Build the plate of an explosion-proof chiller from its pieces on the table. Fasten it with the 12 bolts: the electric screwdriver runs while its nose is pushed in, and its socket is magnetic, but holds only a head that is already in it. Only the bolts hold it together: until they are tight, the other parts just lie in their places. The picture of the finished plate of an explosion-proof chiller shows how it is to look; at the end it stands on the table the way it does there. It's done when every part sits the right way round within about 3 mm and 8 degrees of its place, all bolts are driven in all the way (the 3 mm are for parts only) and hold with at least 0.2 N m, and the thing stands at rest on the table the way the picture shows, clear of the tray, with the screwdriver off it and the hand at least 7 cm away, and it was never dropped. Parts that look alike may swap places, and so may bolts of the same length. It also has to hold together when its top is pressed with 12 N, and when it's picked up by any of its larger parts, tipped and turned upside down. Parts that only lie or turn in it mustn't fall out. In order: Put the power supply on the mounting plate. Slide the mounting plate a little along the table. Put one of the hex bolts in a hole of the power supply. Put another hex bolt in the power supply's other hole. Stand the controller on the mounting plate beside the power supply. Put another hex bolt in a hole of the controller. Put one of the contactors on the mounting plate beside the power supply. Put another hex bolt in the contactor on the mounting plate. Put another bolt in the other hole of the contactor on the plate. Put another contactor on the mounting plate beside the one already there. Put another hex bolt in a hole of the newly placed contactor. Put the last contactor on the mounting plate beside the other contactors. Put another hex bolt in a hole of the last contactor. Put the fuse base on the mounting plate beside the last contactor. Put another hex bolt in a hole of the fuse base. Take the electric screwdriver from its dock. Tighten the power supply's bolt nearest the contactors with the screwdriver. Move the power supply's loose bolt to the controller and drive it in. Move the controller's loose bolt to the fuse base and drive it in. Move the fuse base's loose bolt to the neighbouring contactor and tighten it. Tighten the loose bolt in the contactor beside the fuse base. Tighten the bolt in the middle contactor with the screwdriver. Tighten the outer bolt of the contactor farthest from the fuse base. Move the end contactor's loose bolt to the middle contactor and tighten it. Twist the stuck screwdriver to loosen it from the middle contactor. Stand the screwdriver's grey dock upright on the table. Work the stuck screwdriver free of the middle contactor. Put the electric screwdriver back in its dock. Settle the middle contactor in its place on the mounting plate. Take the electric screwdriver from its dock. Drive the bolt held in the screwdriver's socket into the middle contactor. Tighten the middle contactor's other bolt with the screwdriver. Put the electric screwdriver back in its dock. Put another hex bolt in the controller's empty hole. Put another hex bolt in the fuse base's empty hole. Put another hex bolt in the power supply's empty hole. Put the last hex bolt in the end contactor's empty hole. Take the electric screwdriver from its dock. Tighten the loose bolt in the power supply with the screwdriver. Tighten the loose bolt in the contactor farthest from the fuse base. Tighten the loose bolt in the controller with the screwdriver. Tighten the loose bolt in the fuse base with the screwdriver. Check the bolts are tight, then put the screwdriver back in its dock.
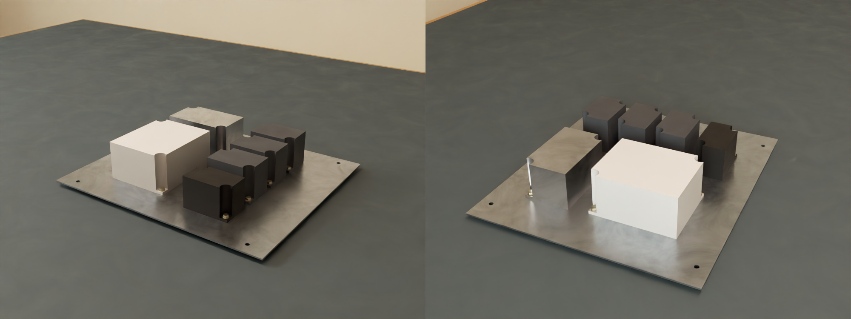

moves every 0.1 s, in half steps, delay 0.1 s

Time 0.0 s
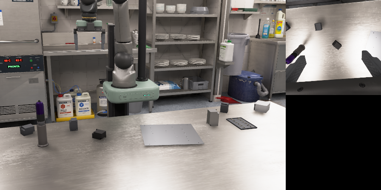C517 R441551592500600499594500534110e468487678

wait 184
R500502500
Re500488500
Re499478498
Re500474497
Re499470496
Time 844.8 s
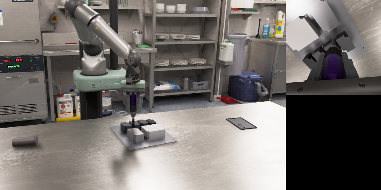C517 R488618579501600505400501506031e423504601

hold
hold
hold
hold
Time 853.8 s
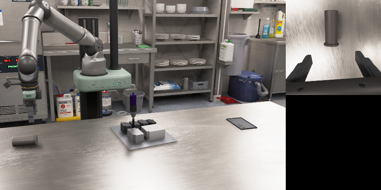C517 R381621548502600501476499597085e374509618

R479506491
R492502496
hold
hold
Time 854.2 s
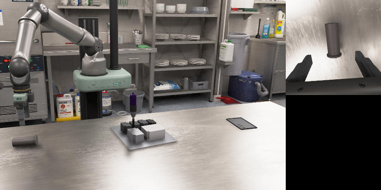C517 R375623546501600501482500598085e373512617

hold
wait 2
R500500500500502500500
hold
hold
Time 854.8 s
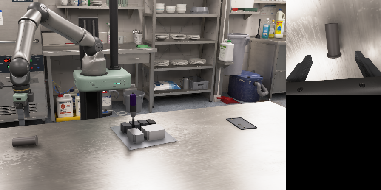C517 R375622546501600500483500599085e373512617

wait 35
R500500500500500500473
R500504500502500496500
R500512500504500489500
R500522500503500476500
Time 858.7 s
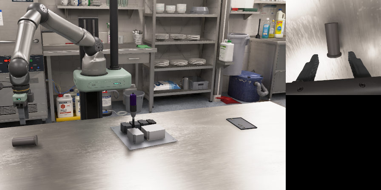C517 R375623546503600501483499599058e372512617

R502532499505500462500
R503542500507500452500
R504546499508500444500
R504544499508500444500
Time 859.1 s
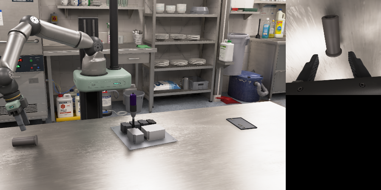C517 R375631546533594506483500599058e362527619

R503542497507500452500
R503540497504500465500
R500536500502500477500
R498532501501500489500
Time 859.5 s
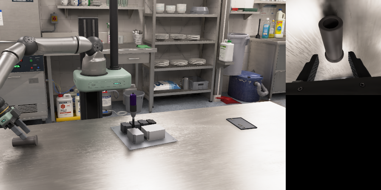C517 R375640545562578510483501599058e356552617

R502530499
R502528499
R501524502
R498518501
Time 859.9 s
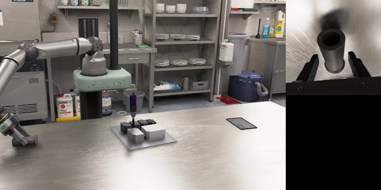C517 R375646546564576510483501599058e357560616

R498512501
hold
R500502500500500500460
R500502500500500500460
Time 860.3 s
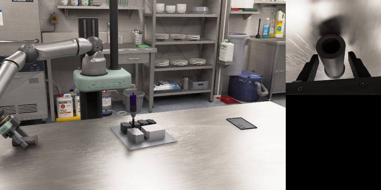C517 R375648546564576510483501599055e357561616

R500500500500500500460
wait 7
R500500500500500500500
hold
hold
hold
hold
R500494500
R500484500
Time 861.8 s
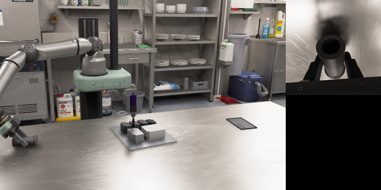C517 R375648546564576510483501599041e357562616

R500468497
R500450497500500500500e492474509
R500440497498502501500
R497420497497504505500
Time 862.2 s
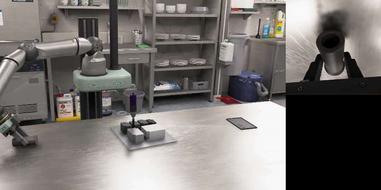C517 R375645546563577511483500598040e356559616

R500434503498508520500
R512496505497512534500
R518520506497516549500
R493488498501496486500
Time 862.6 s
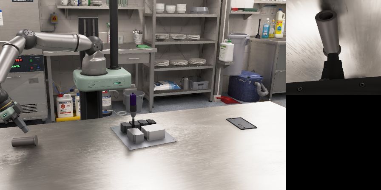C517 R377635546551586505489500599000e355542620

hold
hold
hold
hold
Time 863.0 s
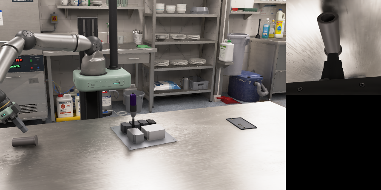C517 R376634545556583507487501599000e355545620

hold
R502500499
hold
hold
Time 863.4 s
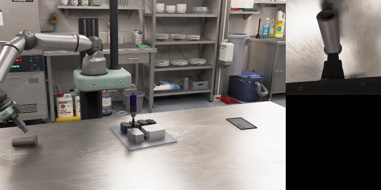C517 R376634545556583507487501599000e355545620

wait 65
R500500500500500500540
R500500500500500500540
R500500500500500500540
R500500500500500500530
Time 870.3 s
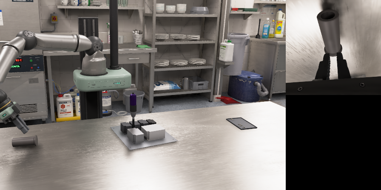C517 R376634545556583507487501599028e355545620

hold
hold
hold
R500504500500500497500
R502510499499498496500
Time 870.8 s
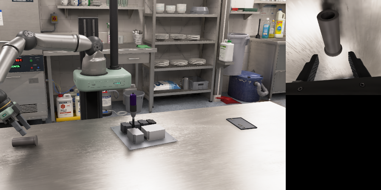C517 R376634545556583507487501599058e355545620

R504518499501498492500
R507524499501498489500
R504532499501498489500
R504534499502498490500
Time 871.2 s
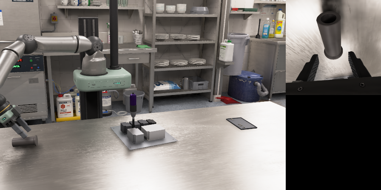C517 R377638545562578508485501599058e355554618

R504532499502498493500
R500530500
R498526501499500498500
R499522498
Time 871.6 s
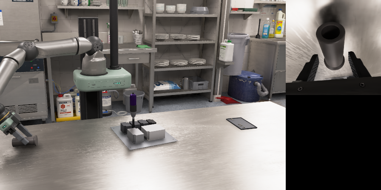C517 R377645545565576510484501599058e356559616

R502516499
R503510500
R500504500
hold
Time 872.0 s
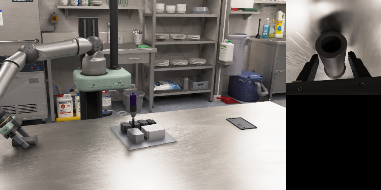C517 R377648545565575509484502599058e357562616

R500500500500500500460
R500500500500500500460
R500500500500500500460
hold
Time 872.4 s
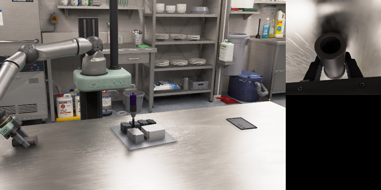C517 R377649545565575509485501599041e357562616

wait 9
R500498500
R500496500
R499494498
R499492498
R499488498
R499486498
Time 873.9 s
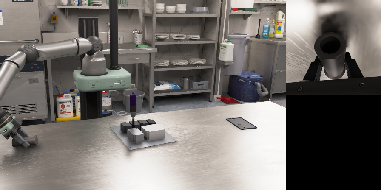C517 R377649545565575509485501599041e357562616

R499484498
R499482498
R499482498
hold
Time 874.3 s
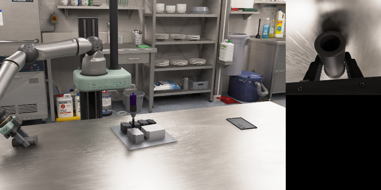C517 R377648545565576510484501599041e357561616

R500484500
hold
hold
hold
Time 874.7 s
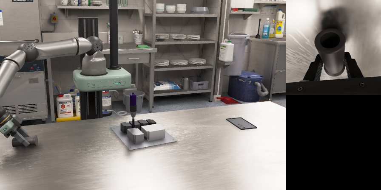C517 R377647545565576509485501599041e356560616

hold
hold
hold
hold
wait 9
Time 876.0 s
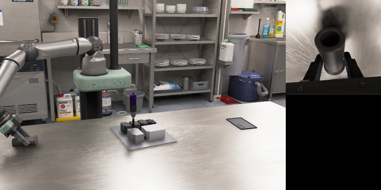C517 R377647545565576510484501599041e356560616

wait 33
R497496500
R497498500
R497500500
R499504498
R499506498
hold
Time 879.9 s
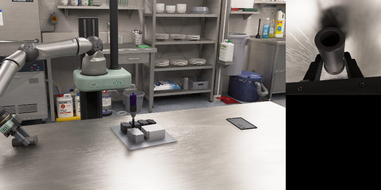C517 R377646545565575510484501599041e357561616

R499508498500502500517
hold
hold
hold
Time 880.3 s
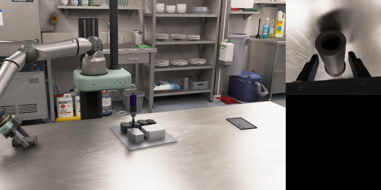C517 R377647545566575509485501599058e357562616

R497500500
R493500501
R490502501
R482506500
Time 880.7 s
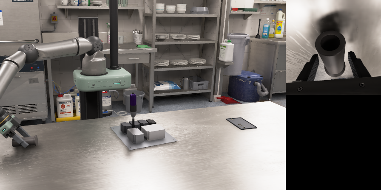C517 R376647545566575509485501599058e357562616

R476506499
R472504498
R472504495
R475504495
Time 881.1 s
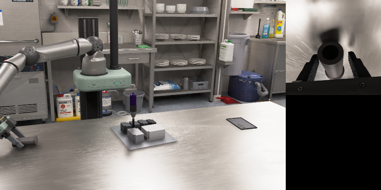C517 R370649544566575509485501599058e358566615

R480504498
R487504498
R493502498
hold
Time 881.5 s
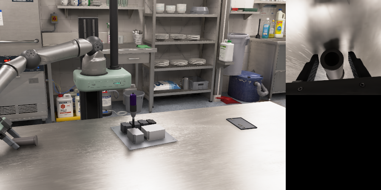C517 R367649544566575509485501599058e359568613

hold
R500500500498500501460
R500500500498500501460
R499500498500500500460
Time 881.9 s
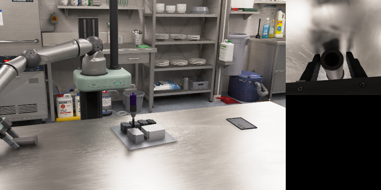C517 R367649544565575508485502599041e359568614

R498500501502500499490
R498500501500500500490
R498500501500500500490
hold
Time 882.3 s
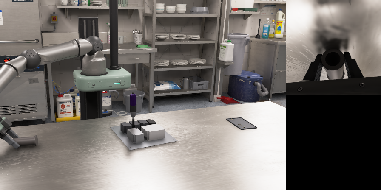C517 R367649544565575509485501599041e360568613

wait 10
R500496500500500506500
R500492500499500514500
R503484500497500521500
R506476500495500528500
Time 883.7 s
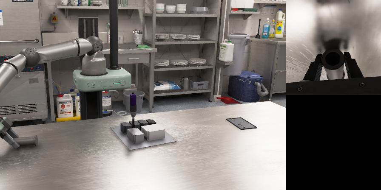C517 R367649544561579509485501599041e358565614

R510466499496498532500e492412512
R513462500494498534500
R513444500494498534500
R516446500496498535500
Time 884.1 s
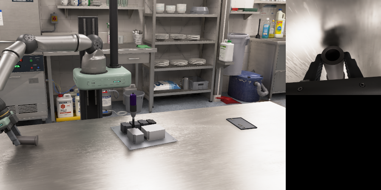C517 R368646544539592505485501599041e357547617

R517454499496498535500
R514466498496498535500
R516468500496500535500
R520468502496500535500
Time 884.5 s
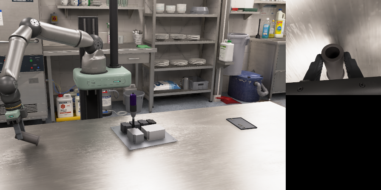C517 R371639544509600502485500599041e368523613

R521470500496498535500e582452470
R523474502496498535500
R525476502496498535500
R527478501497500537500
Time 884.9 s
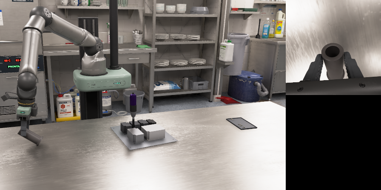C517 R375636545485599498484499599041e381515609

R525482502497500537500
R525484502495500538500
R527486504495500538500
R524490503496500535500
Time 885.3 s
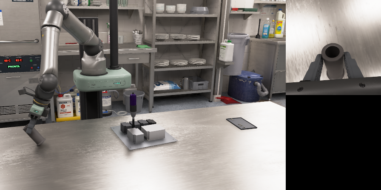C517 R381633546455589495485498599041e408509600

R521494503496500535500
R518496503496500532500
R515496503495498528500
R511498501497500524500
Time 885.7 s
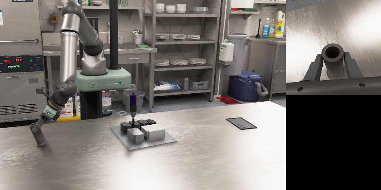C517 R386633546436576492485498599041e422511596

R507500499497500518500
R504500499499500514500
R502500499499500511500
R500500497498500510500
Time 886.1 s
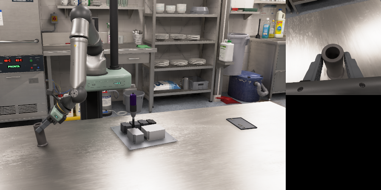C517 R389633547426566491485497599041e430515594

R497500497498500507500
R495500497500500506500
hold
hold
